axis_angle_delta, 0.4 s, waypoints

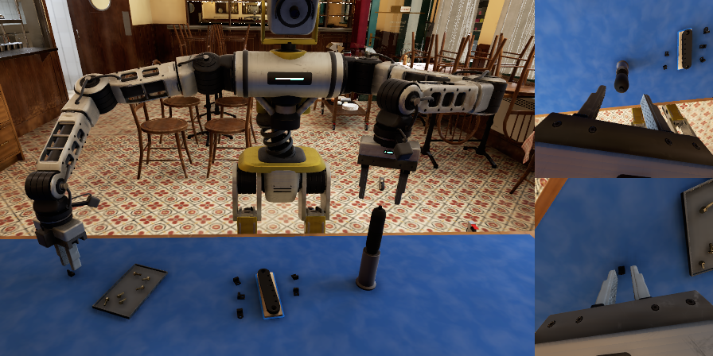R 367 -540 41, -1 1 -100, 48 88 0, 25. L 409 172 245, 0 0 -100, -34 -94 0, 62. Base. Camera 1024 -98 588, -90 4 -44, 4 100 2

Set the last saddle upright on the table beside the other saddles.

right position: -0.1 -0.5 -2.5; rotation: -0.07 -0.10 -0.99 3.9
left position: 0.0 0.0 0.0
base: 0.0 0.0 0.0
